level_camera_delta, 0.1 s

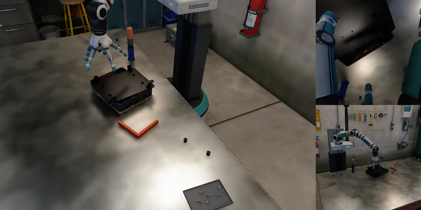R -262 608 1042, -1 100 0, -68 -1 74, 158, tips 0 -91 147, 113 -37 129, 53 73 147, -53 73 146, -112 -37 129. Base. Camera 773, 2 65 76, 100 -2 0

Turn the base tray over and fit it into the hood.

R502499500t500502500i500500500m500500500r500500500l500500500 B500500500
